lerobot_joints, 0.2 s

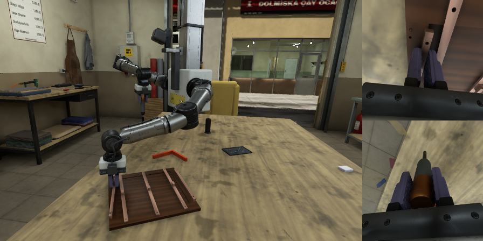R joints 113 19 -96 127 112 -89 15, 320 -44 1021, 0 -20 -98, -100 0 0, 30. L joints 73 47 -84 55 85 -78 81, 625 476 787, 0 0 -100, -96 28 0, 9. Torso joints 248. Base. Camera 766 1241 1235, -48 -84 -25, -87 49 2
{"right_j1.pos": 113.3, "right_j2.pos": 18.8, "right_j3.pos": -96.2, "right_j4.pos": 127.3, "right_j5.pos": 111.9, "right_j6.pos": -89.3, "right_j7.pos": 14.8, "right_grip.pos": 32, "left_j1.pos": 73.3, "left_j2.pos": 47.2, "left_j3.pos": -84.2, "left_j4.pos": 54.8, "left_j5.pos": 84.5, "left_j6.pos": -78.3, "left_j7.pos": 81.4, "left_grip.pos": 9, "t1.pos": 248.3, "forward.pos": 0.0, "left.pos": 0.0, "turn_left.pos": 0.0}

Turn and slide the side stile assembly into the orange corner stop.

{"right_j1.pos": 113.4, "right_j2.pos": 18.9, "right_j3.pos": -96.1, "right_j4.pos": 127.2, "right_j5.pos": 112.0, "right_j6.pos": -89.4, "right_j7.pos": 14.7, "right_grip.pos": 0, "left_j1.pos": 73.5, "left_j2.pos": 46.3, "left_j3.pos": -84.3, "left_j4.pos": 53.8, "left_j5.pos": 84.1, "left_j6.pos": -78.4, "left_j7.pos": 83.0, "left_grip.pos": 8, "t1.pos": 248.4, "forward.pos": -0.1, "left.pos": -0.1, "turn_left.pos": 0.0}
